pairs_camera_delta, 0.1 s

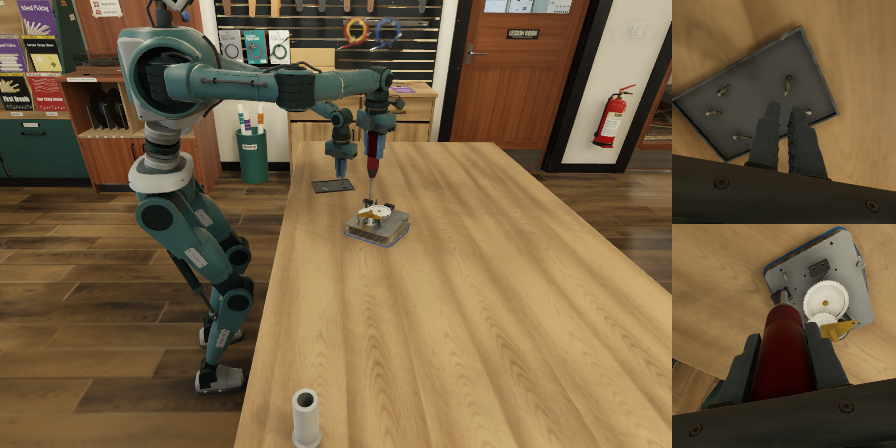R 112 -211 1140, -1 86 50, 72 36 -60, 36. L 18 -186 1433, -1 87 50, 89 24 -40, 9. Base. Camera 605, 1 -87 -50

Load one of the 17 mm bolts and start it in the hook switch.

R: position x=+0 y=-4 z=-3 rotation rx=+0.1 ry=+0.0 rz=+0.0 grip=-35 | L: position x=+0 y=+0 z=+0 grip=+1 | base forward=+0 left=+0 turn_left=+0.0
